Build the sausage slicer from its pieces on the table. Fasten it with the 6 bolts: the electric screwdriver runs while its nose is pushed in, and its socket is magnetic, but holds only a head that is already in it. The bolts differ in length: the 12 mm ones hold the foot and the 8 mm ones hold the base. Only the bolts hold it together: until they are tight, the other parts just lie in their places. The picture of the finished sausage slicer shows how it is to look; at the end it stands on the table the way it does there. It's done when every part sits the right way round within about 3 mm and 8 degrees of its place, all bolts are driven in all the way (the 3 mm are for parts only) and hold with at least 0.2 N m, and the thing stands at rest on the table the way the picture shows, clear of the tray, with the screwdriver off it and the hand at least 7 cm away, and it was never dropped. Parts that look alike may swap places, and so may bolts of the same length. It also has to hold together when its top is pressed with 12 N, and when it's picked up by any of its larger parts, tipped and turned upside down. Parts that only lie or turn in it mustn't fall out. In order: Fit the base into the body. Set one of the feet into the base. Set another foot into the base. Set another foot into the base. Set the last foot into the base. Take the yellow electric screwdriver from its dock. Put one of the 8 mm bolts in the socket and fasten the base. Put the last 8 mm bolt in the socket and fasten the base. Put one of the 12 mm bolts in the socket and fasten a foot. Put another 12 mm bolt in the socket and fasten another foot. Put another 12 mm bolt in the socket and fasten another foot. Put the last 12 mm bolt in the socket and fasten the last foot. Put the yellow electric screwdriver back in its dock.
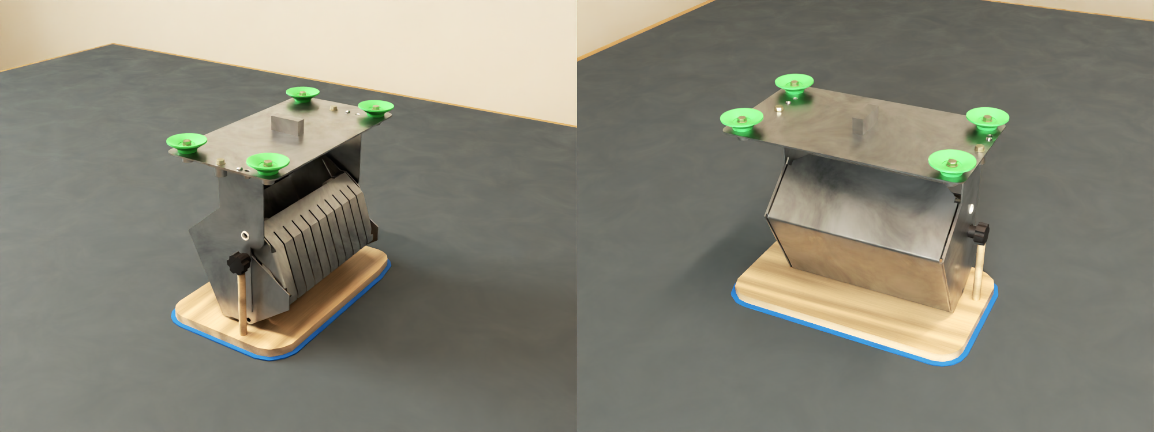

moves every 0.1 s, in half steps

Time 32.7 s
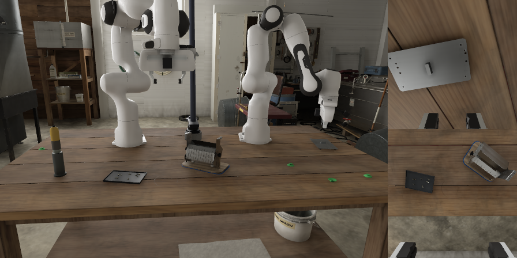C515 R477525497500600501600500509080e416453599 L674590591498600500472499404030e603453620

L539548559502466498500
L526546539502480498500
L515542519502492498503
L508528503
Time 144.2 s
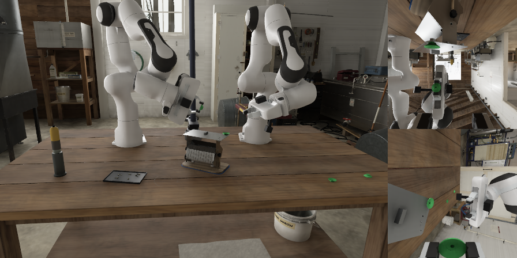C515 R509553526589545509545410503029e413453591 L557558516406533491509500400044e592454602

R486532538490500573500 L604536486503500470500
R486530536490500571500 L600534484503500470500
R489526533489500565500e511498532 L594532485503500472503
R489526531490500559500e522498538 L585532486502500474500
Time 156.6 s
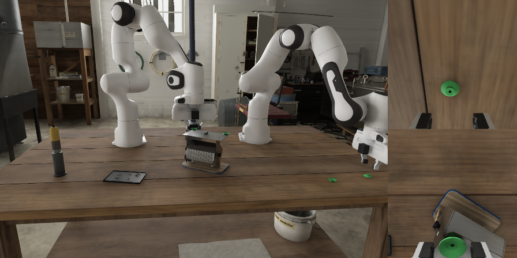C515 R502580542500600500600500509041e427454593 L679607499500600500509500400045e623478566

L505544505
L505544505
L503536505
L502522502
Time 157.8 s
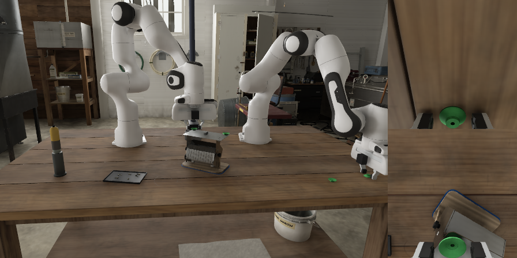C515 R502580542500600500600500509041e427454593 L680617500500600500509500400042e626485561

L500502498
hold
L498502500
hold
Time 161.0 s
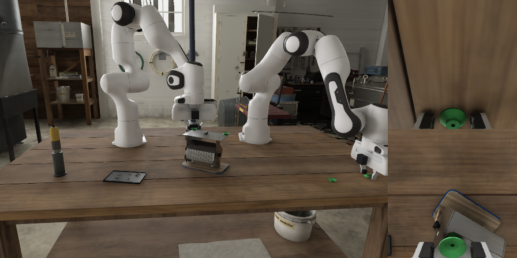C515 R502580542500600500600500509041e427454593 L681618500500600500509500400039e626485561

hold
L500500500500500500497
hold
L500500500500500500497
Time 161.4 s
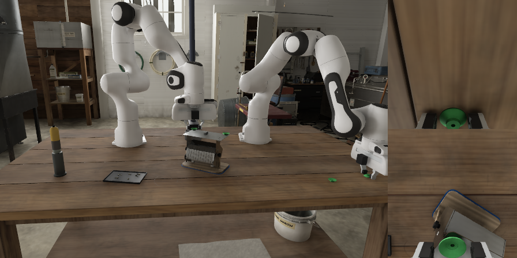C515 R502580542500600500600500509041e427454593 L681618500500600500509500400034e626485561

hold
L500500500500500500497
hold
L500502500500500500497
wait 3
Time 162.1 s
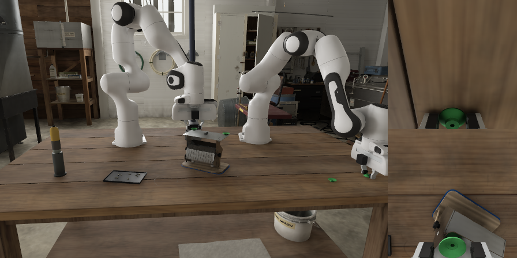C515 R502580542500600500600500509041e427454593 L681618500500600500509500400029e626485561

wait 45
R500496500 L500498500500500500493
R500484502 L500484500
R500470498501500494500 L496466499500500502500
R502454488502500478500 L473450502499500508500
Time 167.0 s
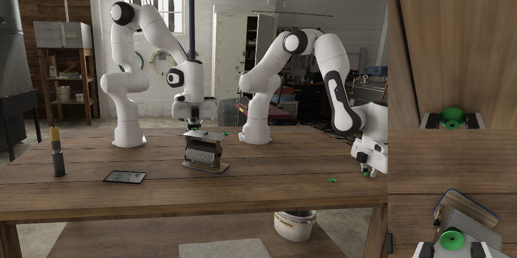C515 R502577542502600500600498509041e426454596 L680614500499600500509500400029e625483563

R502446478504500460504 L446448505498500514500
R503452472504500448500e456496521 L428456507497500520500
R499464467505500444500e457496493 L418468507500500522500
R498470465505500444500e459498477 L416472509500500524500
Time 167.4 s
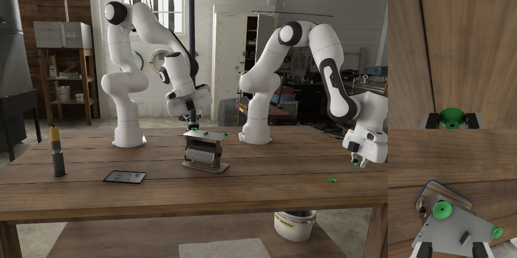C515 R502568537532595503594468509045e417453600 L669606502489599498509499400029e621474570

R497470467507502446500 L416468507498500524500
R497470469507502446500 L420466507498500524500
R499466467508500440500 L414464506498502526500
R502460462509498431503 L407462509497500528500
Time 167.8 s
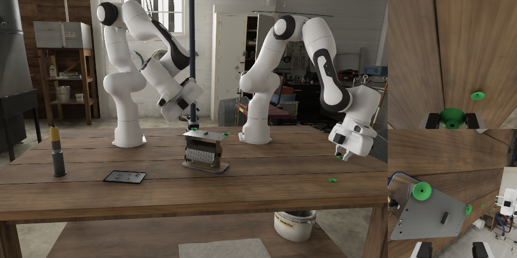C515 R502560530572569506569428507045e410453596 L648598503470595497509500400029e617468576

R503454458511500423500 L401462512497500530500
R503452456509500420500 L396462514499500532500
R508454461508500428500 L395460513499500532500
R517460468506500438496 L395456513497502532500
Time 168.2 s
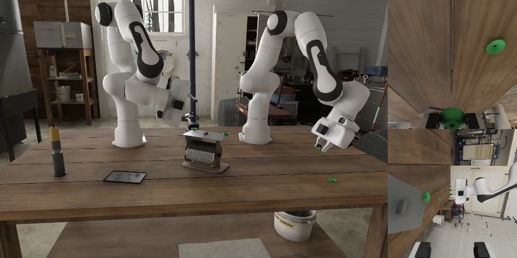C515 R503550521598520508520402503048e413453589 L627590506451587495510500400029e611462583

R526474480505500456500 L396454514497502532500
R532488491504500478500 L398456518497500534500
R526496500 L394458517497500534500
L392460517497502532500
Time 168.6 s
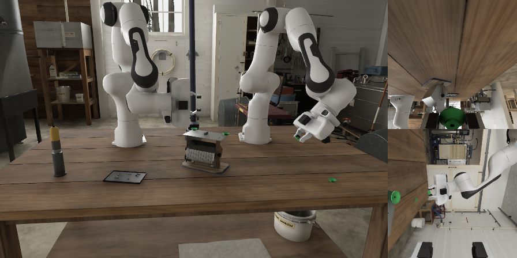C515 R509546518600500508500400501044e421455583 L608582509435575493510499400029e604458590

R502502502 L391458513499502532500
L391456509497500532500
L389452508497500532500
L389450512497502532500
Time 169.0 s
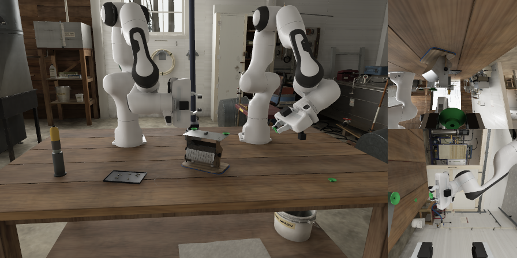C515 R509546518600500508500400501044e421455583 L582571512418557492510500400029e598456595

L391450513497502532500
L393452513497500532500
L393454513497500532500
L393456513497500532500
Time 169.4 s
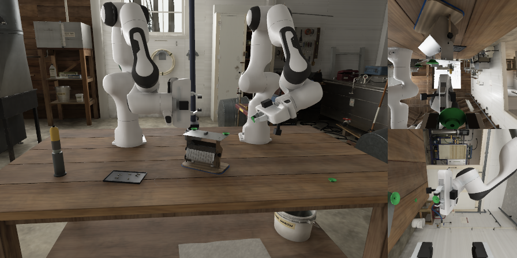C515 R509546518600500508500400501044e421455583 L562562515409540491510500400029e592454600

L392458515497500532500
L394460515497500532500
L396462514497500532500
L397458510497500532500
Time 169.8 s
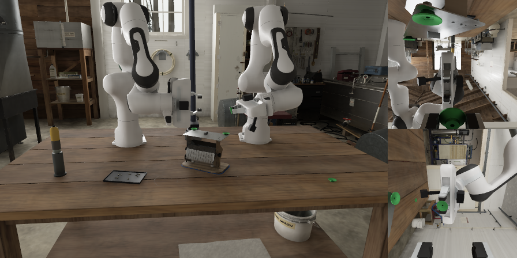C515 R509546518600500508500400501044e421455583 L537552518402516490510500400029e588454602

L399462508497500528500
L404472507499500520500
L423484502500500512500
L448494498499500506500
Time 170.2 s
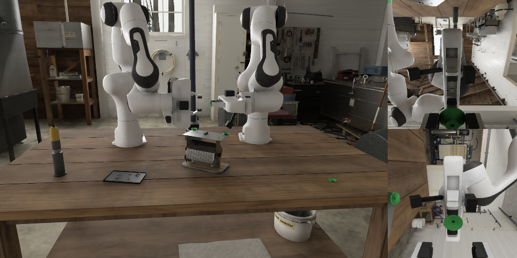C515 R509546518600500508500400501044e421455583 L519546519400501491509500400029e586455600

L472500496
hold
L498500500
hold
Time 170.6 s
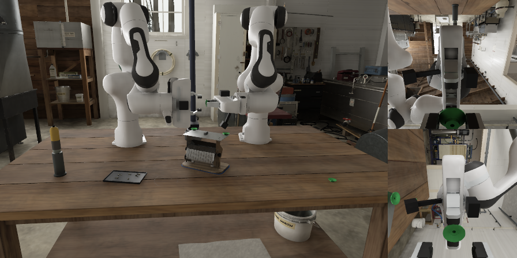C515 R509546518600500508500400501044e421455583 L514546519400500490510500400029e585455599

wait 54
R502500500
R510498502
R518496503
R520496503
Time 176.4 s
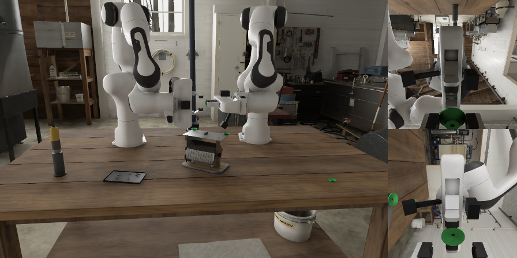C515 R511546519600500509500400501044e422455583 L514546519400500490510500400029e585455599

R518498503
R514500502
R512500502
hold
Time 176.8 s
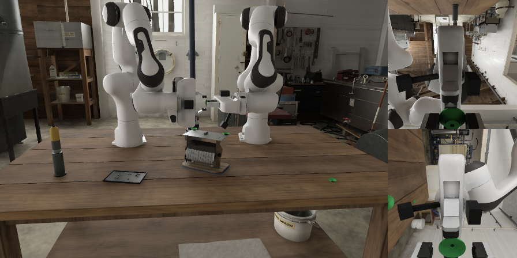C515 R514546519600500509500400500044e423455583 L514546519400500490510500400029e585455599

hold
R500500498500500500460
R500500498500500500460
R500500500500500500460
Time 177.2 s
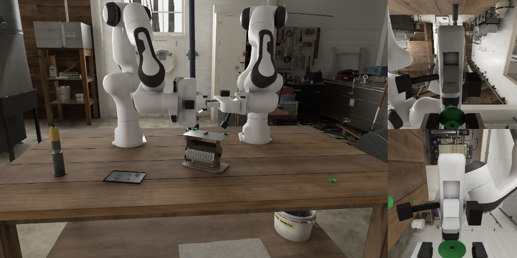C515 R515546519600500509500400500038e423455583 L514546519400500490510500400029e585455599

R500500500500500500462
hold
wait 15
L500500500500500500515
L500500500500500500511
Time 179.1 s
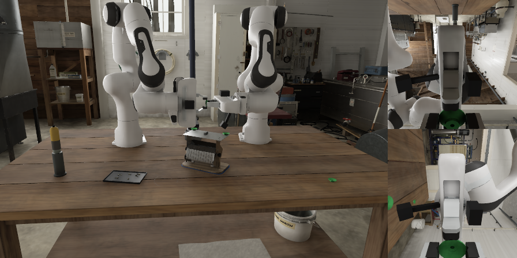C515 R515546519600500509500400500029e423455583 L514546519400500490510500400034e585455599

hold
hold
L506500499
L518500499
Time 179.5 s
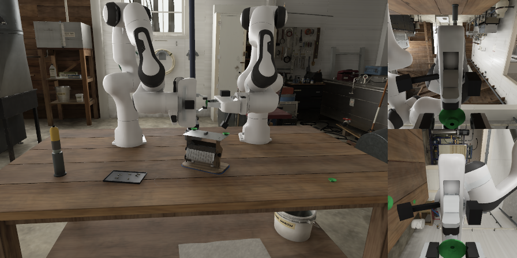C515 R515546519600500509500400500029e423455583 L514546519400500490510500400040e586455599

L536502500500500498500
L557506499501500492500
R494500501 L574516494501500484504
R482502499499500504500 L588530484502500474500
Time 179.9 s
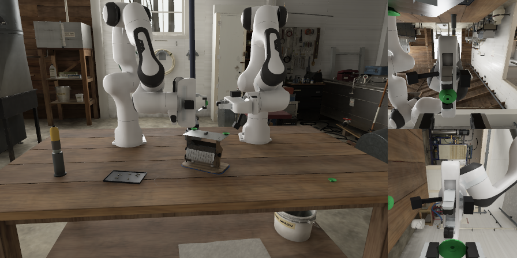C515 R514546519600501508501400500029e423455583 L528549518401508490510500400044e587454601

R474510500499500516500 L593540477503500466500
R475520504498498538500 L595546475504500462500
R478528511495498558500 L595548475504500460500
R476534510491500569500 L596548473504500460500
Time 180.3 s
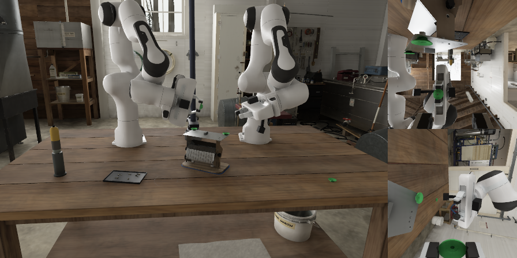C515 R508551520595531509531405503029e416454588 L548558513407535491510500400044e590454601

R472536512490500573500 L596548471502500460500
R470536511492500576500e480498523 L596550471504500460503
R472532510490502573500 L594546473504500460500
R476528508489502569500e508498524 L593542475502500462500
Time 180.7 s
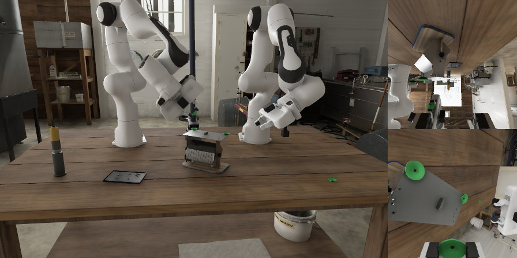C515 R502559523565576506575435507029e412453594 L568568507420559493509500400047e594455596

R476526510491500565500e524498528 L593538475502500464497
R473528514491500565500 L589538474504498464500
R471530516491500565500e531500519 L585538473504498462500
R473534514494500562500 L591540474502500460500
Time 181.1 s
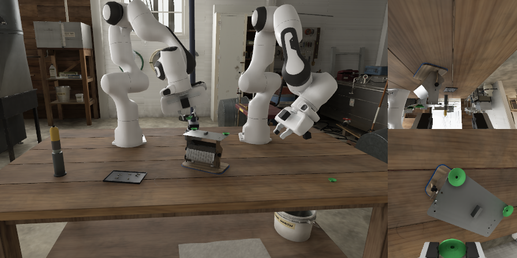C515 R497564525527596502596473509029e417453599 L584575502435576494509500400044e597457591

R476540510495500554500 L600544472502500460500e529514470
R483538505497498534500 L601544474504500460500
R491532503498498514500 L601542474502500460500
R498520500 L602544472503500458504
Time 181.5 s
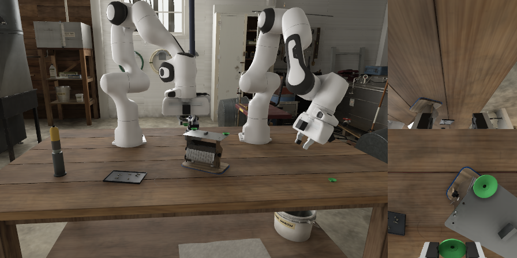C515 R493572526500600500600500509029e423453595 L609585496462592497509500400044e603460584

L604548472503498458500
L602546470502500460500
L600542470502500462500
L587546474502500466500
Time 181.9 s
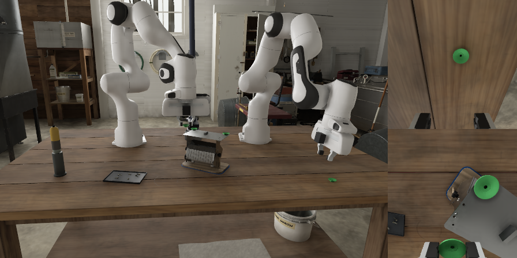C515 R493572526501600500600499509029e423454594 L628594491485599499509501400048e608466575

L570548479501500470500
L541546486501500480500
L517538493499500492503
L502524498
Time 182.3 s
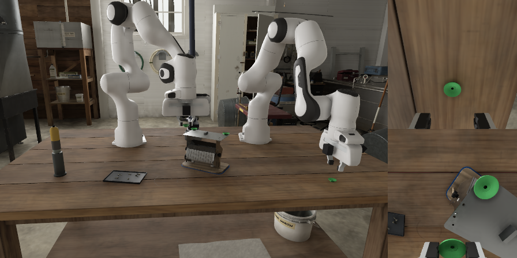C515 R493572526501600500600499510029e423454594 L638604488499600500509500400048e610472567

L500510500
L498502500498500498497
hold
L500500500500500500500
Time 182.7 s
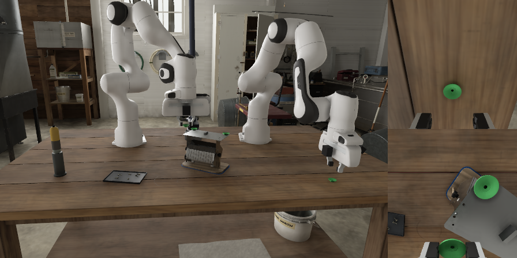C515 R493572526501600500600499510029e423454594 L638604488500600500509500400046e610473566

hold
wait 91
R500502500
R500514500
R500526500
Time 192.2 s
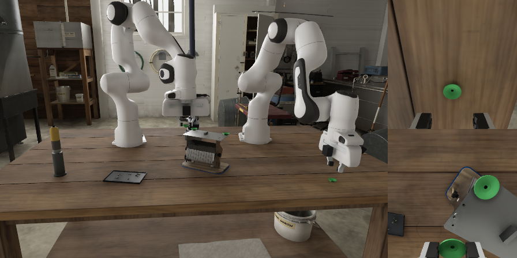C515 R493573526501600500600499510029e424454593 L638604488500600500509500400046e610473566

R500532498
R500528498
R498522498
R500514498
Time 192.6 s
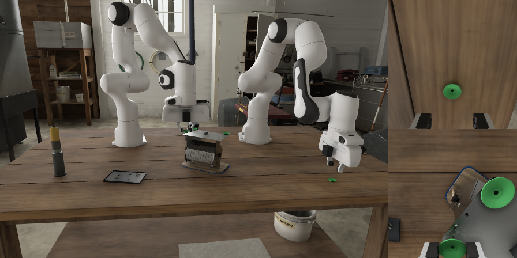C515 R493579526500600500600500510029e426455589 L638604488500600500509500400046e610473566

R500510500
hold
R500502500
R500500500500500500514
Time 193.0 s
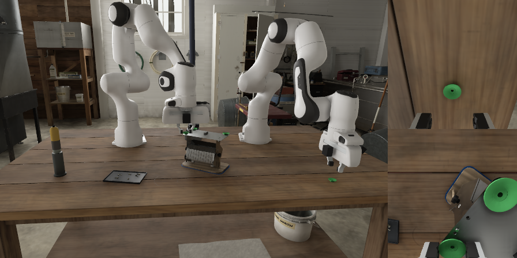C515 R493581526501600500600499510029e427455588 L638604488500600500509500400046e610473566

R500500500500500500512
hold
hold
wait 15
L500504500500500500503
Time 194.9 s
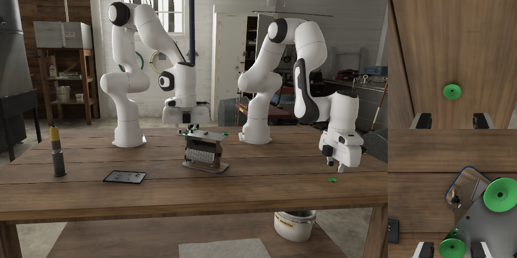C515 R493581526501600500600499510041e427455588 L638604488500600500509500400046e610473566

L498518500
L498534500500500500496
L498548500
L500552498
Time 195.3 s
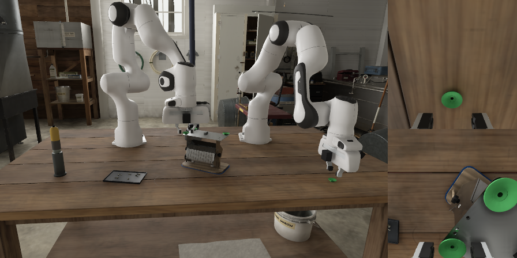C515 R493581526501600500600499510041e427455588 L638610488500600500509500400042e611476563

L500544500
L500526500
hold
hold
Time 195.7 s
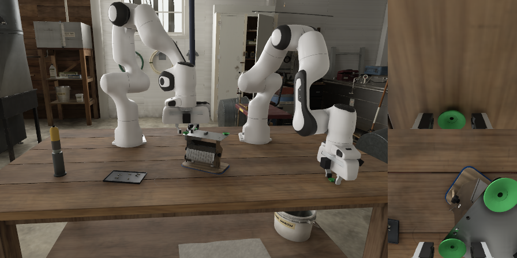C515 R493581526501600500600499510041e427455588 L638617488500600500509500400042e613480559

L500500500500500500460
L500500500500500500460
L500500500500500500460
L500500500500500500462
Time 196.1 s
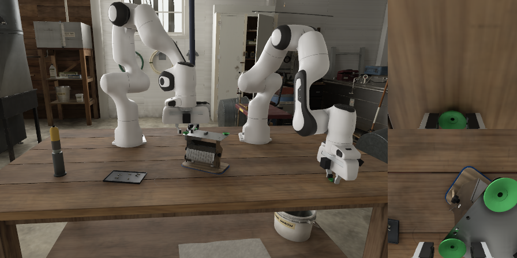C515 R493581526501600500600499510041e427455588 L638617488500600500509500400029e613480559

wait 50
R500498500 L500498500
R500486500 L500486500
R496472499500498500504 L496472501
R479460491498490500500 L475456504500504500500
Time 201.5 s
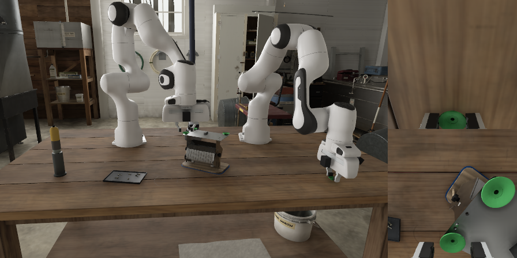C515 R493579526501600500600499510041e425454590 L638615488500600500509500400028e612478561

R457456479496480499500 L450450508500508500500
R432456467496468499500 L425454510500512500500
R415462462494458499500 L409462514502514500500
R405468462494456499500 L400464516502516500500
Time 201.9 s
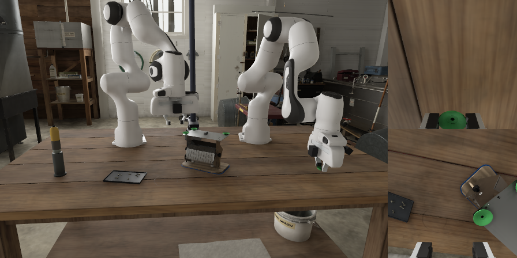C515 R482570521502600497596499528045e418453599 L626605490500600499503499400028e605470568

R403468462492456499500 L400462518500518500500
R403466460492454499505 L404460519500518500500
R403466458492454499504 L402458517502516500500
R408466455494456497500 L400458518502516500500
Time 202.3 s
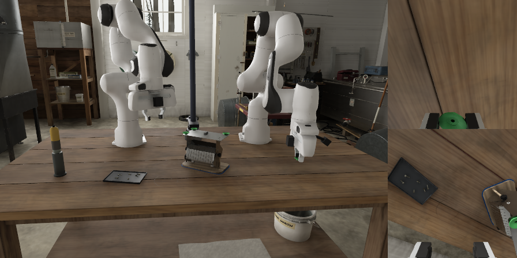C515 R462563513506600493580499560046e409453607 L605597494500600499490499400028e597464576

R410468453494456497500 L397462520500516500500
R410468455494456497500 L397462520500516502500
R408470457497456495503 L400460518502516502500
R408470455497456495500 L402460518502516502500
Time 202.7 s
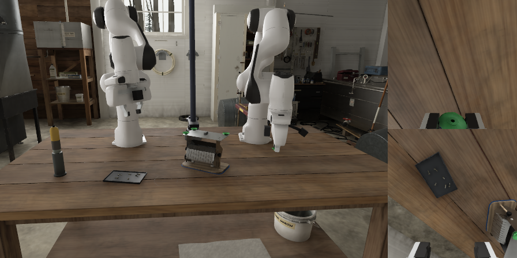C515 R440555503513599493551499586049e402454609 L580587498500600499477499403028e590459585

R406470454497456495504 L404464519502516500500
R409470459497456495500 L402464517500516500500
R410470465499456496500 L398462516500516500500
R410468467499456494500 L396462518500516502500
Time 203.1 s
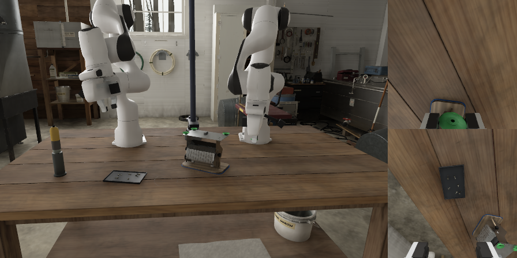C515 R420548494520598496519500598053e398454607 L559579502500600500466500406028e586457591

R408464467499458492503 L398464518500516502500
R403468472501464484500 L402462515500518502500
R397476483502472474500 L407462513502518500500
R397486497502486460500 L413468512502514500500
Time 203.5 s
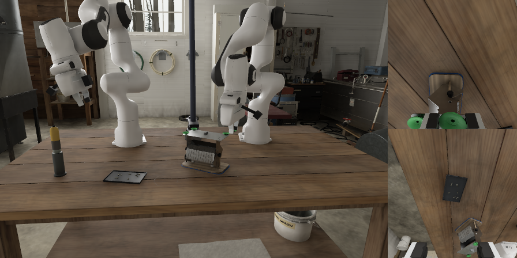C515 R402542489530595503494499600056e396454600 L541573506500600499455499410028e582456595

R401494512504498448500 L423480512500512500500
R401508524508510438500 L450504506500508502500
R402520531507516434500 L480520499
R408532530504518436500 L498520498
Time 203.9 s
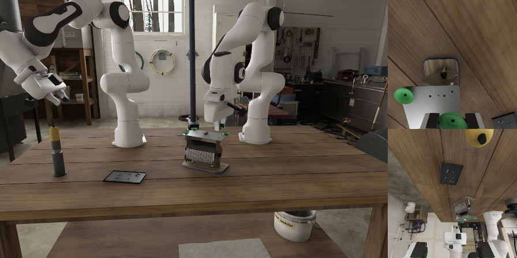C515 R381542493564576505493500600056e401455583 L527570507500600500449500414028e580457593

R415544527502518439500
R426566520501516443500
R432582519500514447500
R436590522500512449500 L500502500
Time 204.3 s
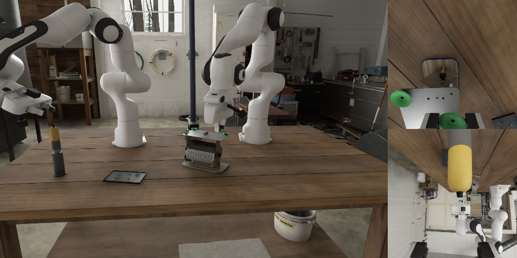C515 R364552498589544495505501600056e399471550 L527572507499600500449499414028e580457592

R435588526500512451500
R441588525497514455500 L500500500
R454586519497512459500e406608467
R482580513499510467500
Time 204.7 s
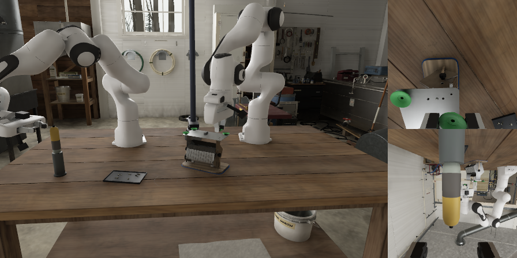C515 R349571503598510486514501599056e378493538 L527572507499600500449499414028e580457592

R510570504499506480500
R522548500500504490500
R522534500
R512516498
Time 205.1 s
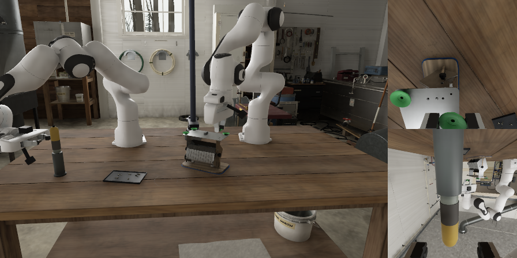C515 R352583503599500483517500599056e374501536 L527572507499600500449500414028e580457592

hold
L500500500
hold
hold
hold
hold
L500500500
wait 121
